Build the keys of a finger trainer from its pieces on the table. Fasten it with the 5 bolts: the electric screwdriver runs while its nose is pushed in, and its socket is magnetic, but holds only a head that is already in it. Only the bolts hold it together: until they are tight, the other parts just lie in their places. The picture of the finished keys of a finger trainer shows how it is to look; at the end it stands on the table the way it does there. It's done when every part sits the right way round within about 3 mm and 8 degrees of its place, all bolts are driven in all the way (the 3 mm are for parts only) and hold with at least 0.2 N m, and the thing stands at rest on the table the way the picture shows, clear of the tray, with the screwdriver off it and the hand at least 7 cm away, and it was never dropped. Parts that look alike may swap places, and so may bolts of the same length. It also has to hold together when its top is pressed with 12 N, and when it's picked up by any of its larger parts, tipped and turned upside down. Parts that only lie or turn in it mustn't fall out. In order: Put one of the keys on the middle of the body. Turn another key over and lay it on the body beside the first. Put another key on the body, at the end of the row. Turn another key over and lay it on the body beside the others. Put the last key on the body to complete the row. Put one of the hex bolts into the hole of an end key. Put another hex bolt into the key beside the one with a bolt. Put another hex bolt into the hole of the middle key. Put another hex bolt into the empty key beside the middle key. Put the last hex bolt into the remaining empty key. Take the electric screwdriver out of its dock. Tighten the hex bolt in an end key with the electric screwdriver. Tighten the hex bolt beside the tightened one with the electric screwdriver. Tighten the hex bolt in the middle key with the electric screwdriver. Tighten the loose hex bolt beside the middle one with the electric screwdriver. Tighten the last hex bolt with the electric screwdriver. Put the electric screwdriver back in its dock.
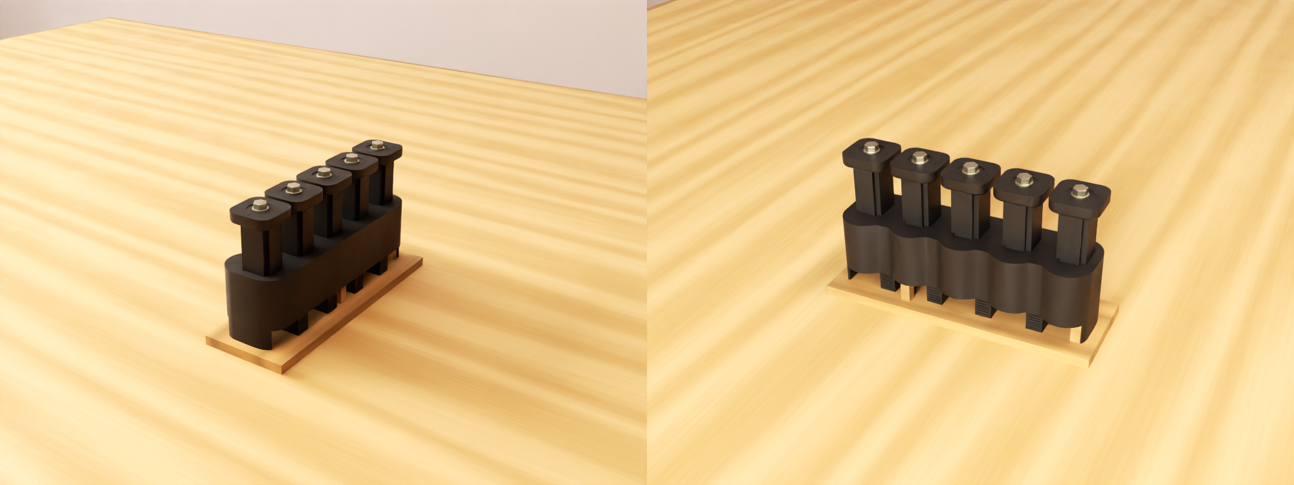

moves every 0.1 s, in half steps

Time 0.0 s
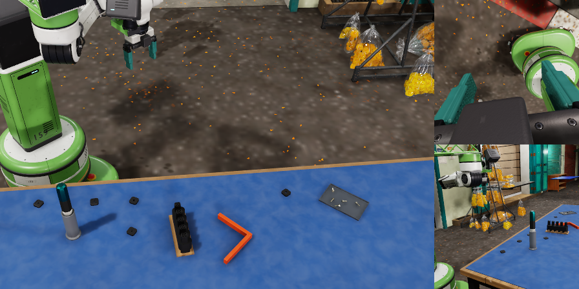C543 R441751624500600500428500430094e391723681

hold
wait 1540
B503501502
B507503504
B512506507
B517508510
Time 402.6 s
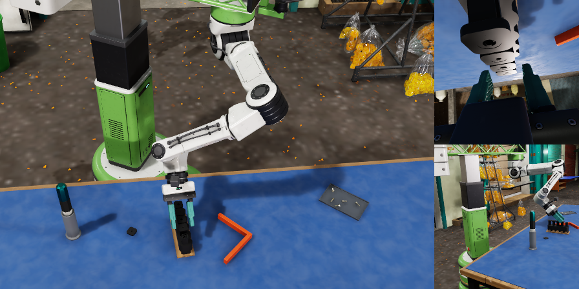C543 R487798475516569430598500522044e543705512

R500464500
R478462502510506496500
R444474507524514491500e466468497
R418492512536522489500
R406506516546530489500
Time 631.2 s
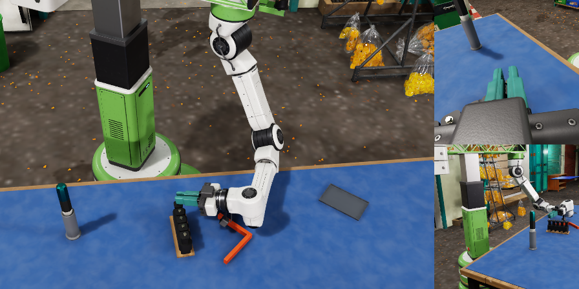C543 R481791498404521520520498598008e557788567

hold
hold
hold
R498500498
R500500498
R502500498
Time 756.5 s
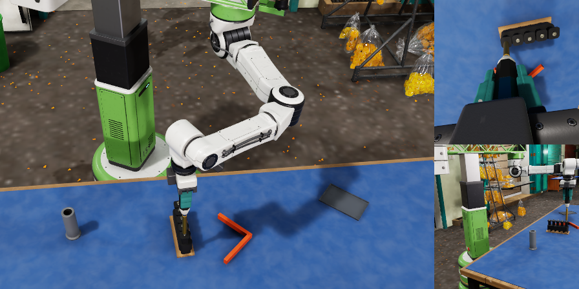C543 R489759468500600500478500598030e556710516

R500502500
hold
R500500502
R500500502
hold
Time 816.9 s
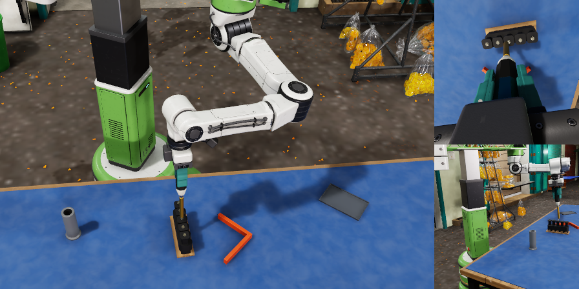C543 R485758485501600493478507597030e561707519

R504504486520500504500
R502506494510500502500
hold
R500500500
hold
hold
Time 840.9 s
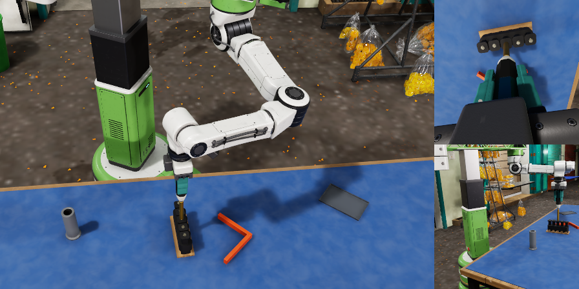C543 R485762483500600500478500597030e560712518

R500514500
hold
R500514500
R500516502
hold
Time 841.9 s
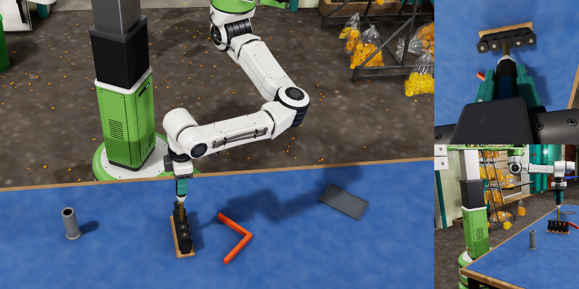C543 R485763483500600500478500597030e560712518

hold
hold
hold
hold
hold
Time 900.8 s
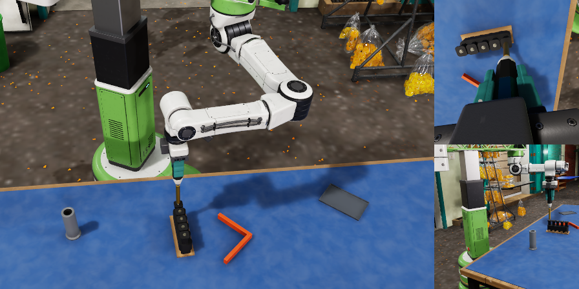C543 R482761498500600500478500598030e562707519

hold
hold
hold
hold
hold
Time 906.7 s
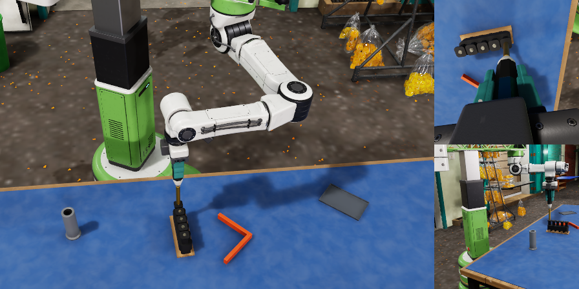C543 R482762498500600500478500598030e562707519

R500508500
hold
R500508500
R500508500
R498510500
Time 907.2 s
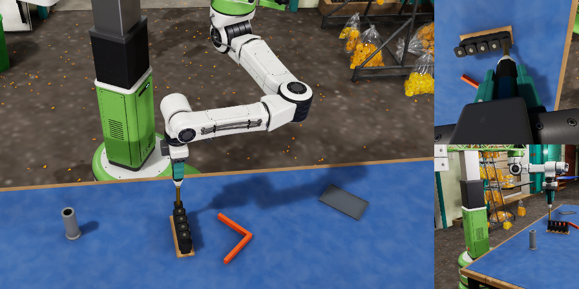C543 R482763498500600500478500598030e562708519

R500510500
hold
R500510500
R500512500
hold
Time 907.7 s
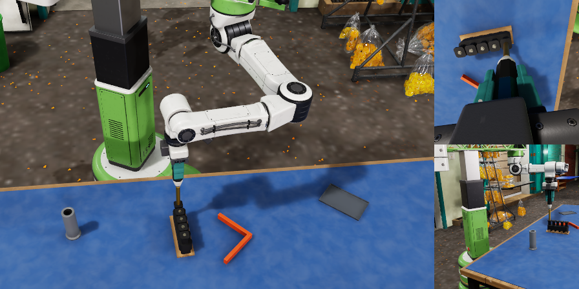C543 R482763498500600500478500598030e562708519

hold
R500512498
R500514498
hold
R500516500
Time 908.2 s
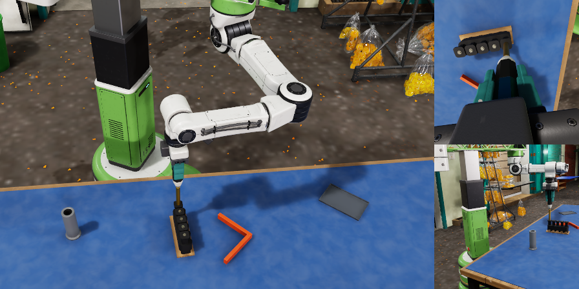C543 R482763498500600500477500597030e562708519

hold
hold
hold
hold
hold
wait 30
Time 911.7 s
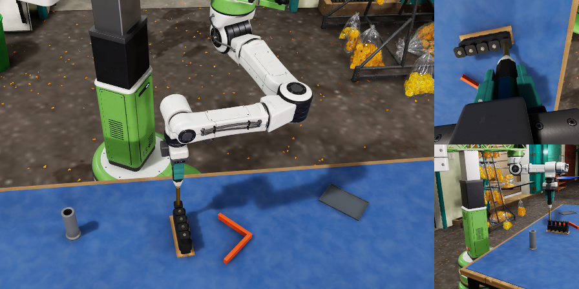C543 R482763498500600500478500598030e562708519

hold
hold
hold
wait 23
R504512492508500502500
R508508480518500506500
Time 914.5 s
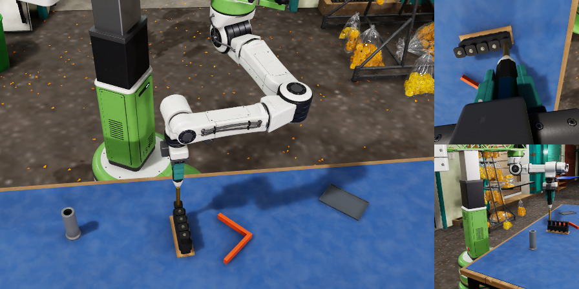C543 R482763497500600502478498598030e561709519

R509508468526500507500
R507508462532500507500
R507512458536500507500
R507516458538500507500
R507516462534500509500
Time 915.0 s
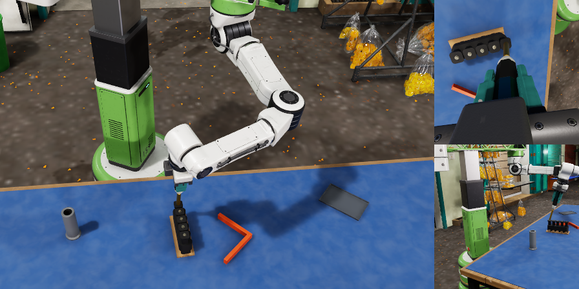C543 R484764487494595531479468593030e555715516

R509514468530500507500e464516489
R507512476522498506500
R504508484514500504500
R500500490
R498494494502500500500
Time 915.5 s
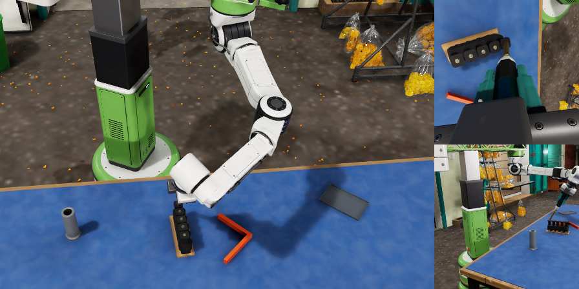C543 R486766481489588547481452585030e548717514

R498486498
R500480500496500500500e508478500
R500478504494500500500
R500480506492500498500e516470502
R500486504
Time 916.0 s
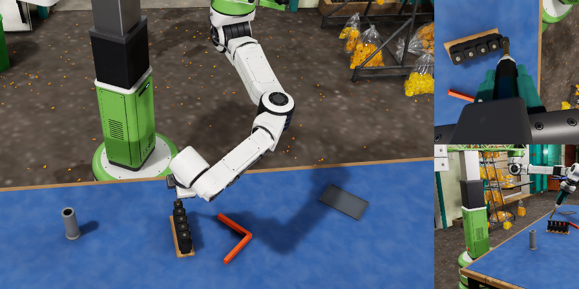C543 R486762481490590543480455587030e550712514

R500492504
hold
hold
hold
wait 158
R490486500
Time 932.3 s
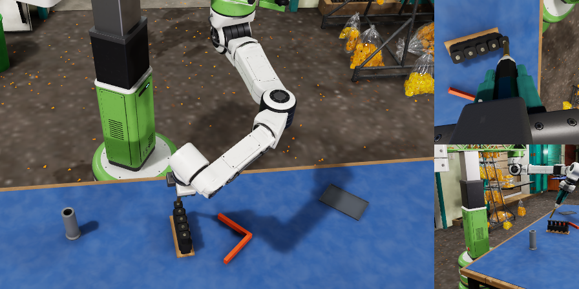C543 R486761482490590543480456588030e550711514

R476470501498500500500
R450462501494500498500
R426462502490500498500e454468485
R408466500486500496500
R402470496484500496500
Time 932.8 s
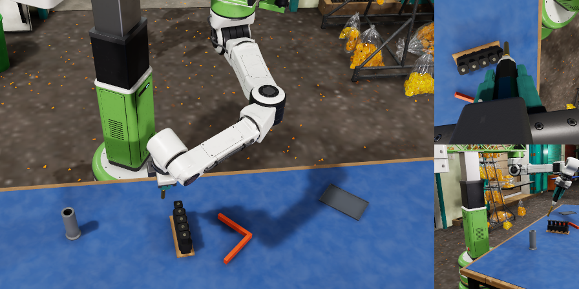C543 R471754482492593537480462590030e540705511

R398478492484500496500
R396486492484500496500e416474490
R396490498482500496500
R396490502482500496500
R396492502482500496500
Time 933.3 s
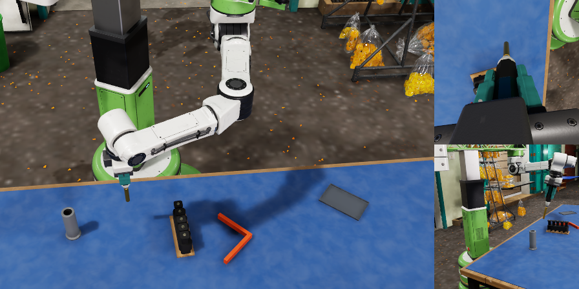C543 R446750481495597523479476595030e518700509

R394486500482500498500e404476510
R394490502484500496500
R394496504484500496500
R394502504482500496500
R396506502482498498500
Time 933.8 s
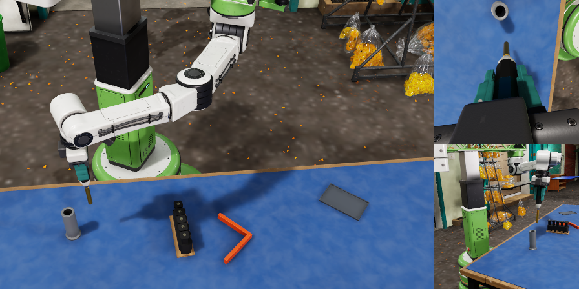C543 R415749482499600507478493597030e490696514

R408514500486498498500
R428528500492500498500
R458544497e445520527
R482558496
R498564496
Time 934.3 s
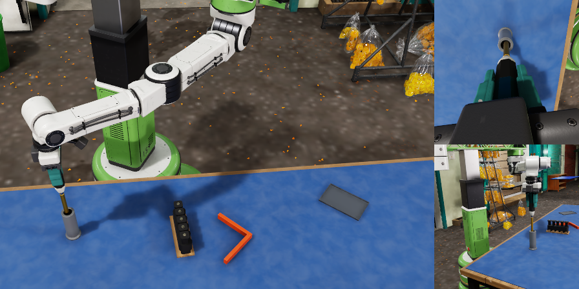C543 R399757481500600500478499598030e471700522

R502568502
R502560500
R502558500
R502546498
R502532498
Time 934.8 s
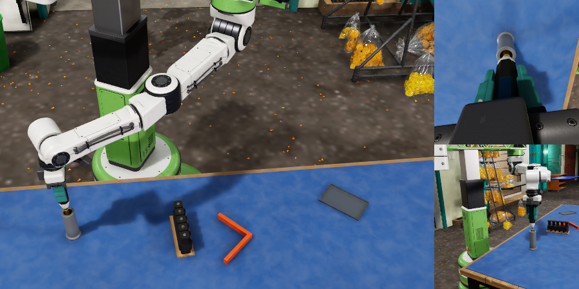C543 R399774481500600501478499598030e470709523

R502518500
hold
R500498500
hold
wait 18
R500504500
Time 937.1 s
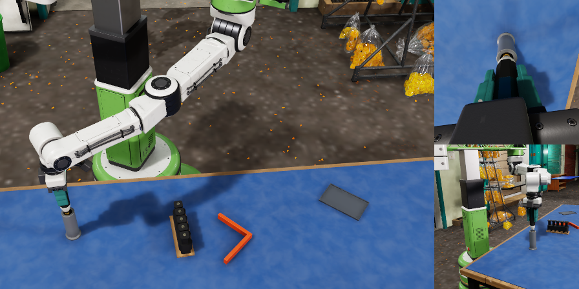C543 R400777481500600501478499598030e470711523

R500512500
R500516500
R502514502
R502512502
R502508500
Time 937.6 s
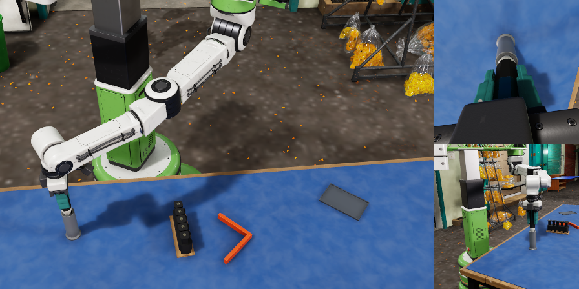C543 R400781481500600501478499598030e470713523

R500504500
R500502500
hold
hold
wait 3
R498500500498500500525
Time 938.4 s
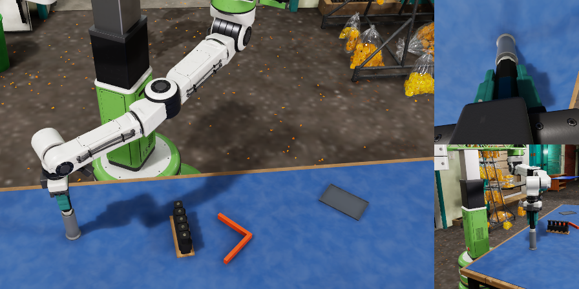C543 R400782481500600501478499598030e470714523

hold
hold
hold
R500500500500500502500
R500500500
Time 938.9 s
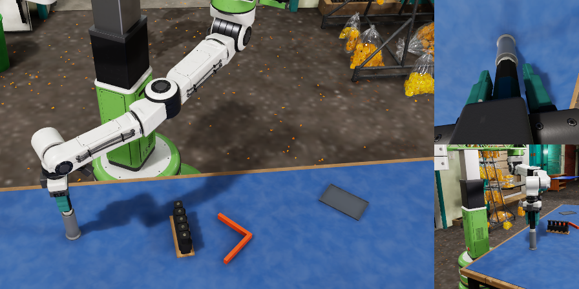C543 R400782482500600500478500598049e470713523

hold
hold
R500494500
R502474498
R502452498
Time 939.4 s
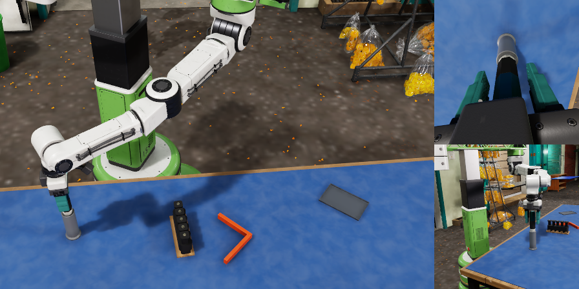C543 R400778481500600500478500597055e471713523

R500432500
R498424504
R498422504
R500434504
R500450502
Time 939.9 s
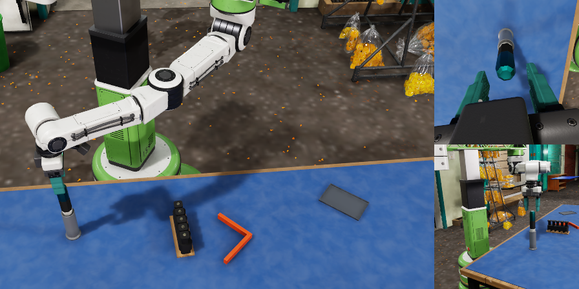C543 R400760482500600500478500598055e473703521

R500466500
hold
R500496500
hold
hold
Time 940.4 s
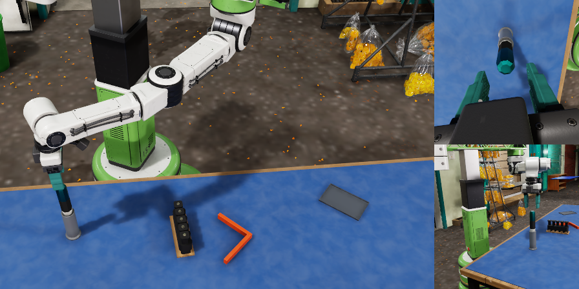C543 R400757482500600500478500598055e472701521

hold
hold
hold
hold
hold
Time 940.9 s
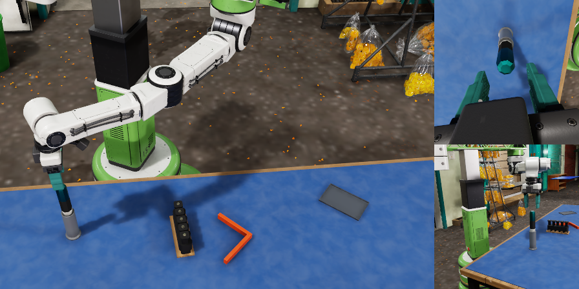C543 R400757482500600500478500598055e472701521

done
